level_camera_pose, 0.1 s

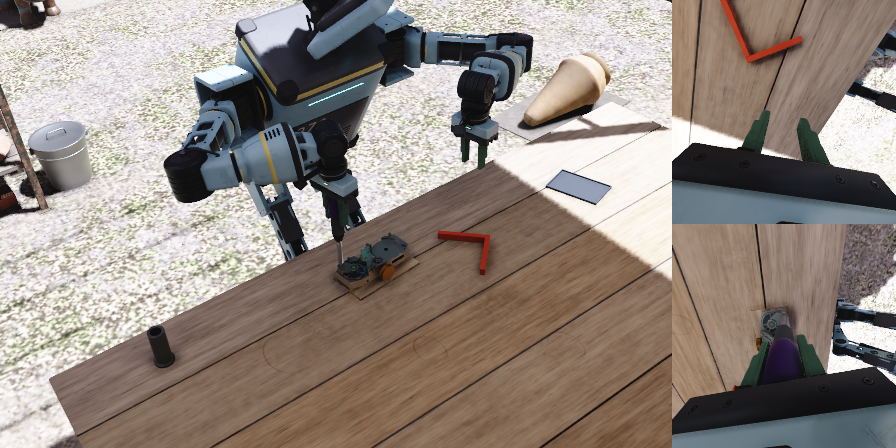R -88 1095 1419, -1 100 0, -70 0 72, 36. L 256 1106 1628, 0 100 0, -69 0 72, 39. Base. Camera 1288, -5 62 78, 100 8 0
R478774605499600500430500572036 L564777657500600500431500572039 B500500500

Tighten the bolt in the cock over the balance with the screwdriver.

R478775605499600500430500572027
